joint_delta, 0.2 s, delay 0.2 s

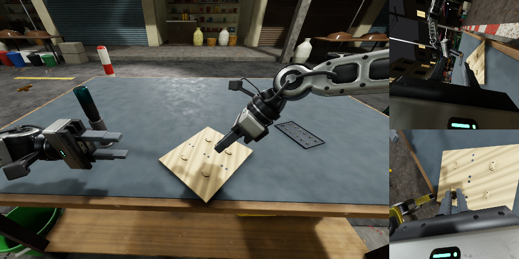R joints 123 39 -125 110 -42 43 -22, 413 -51 94, -1 58 -81, 91 -33 -25, 13. L joints 85 84 -102 114 2 59 -19, 353 182 140, 2 -100 0, 1 0 -100, 40. Torso joints 238. Base. Camera 126 4 365, 80 4 -61, 5 -100 0

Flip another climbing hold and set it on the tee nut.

R554314461447389647815487 L496610506437458671513500 B500500500
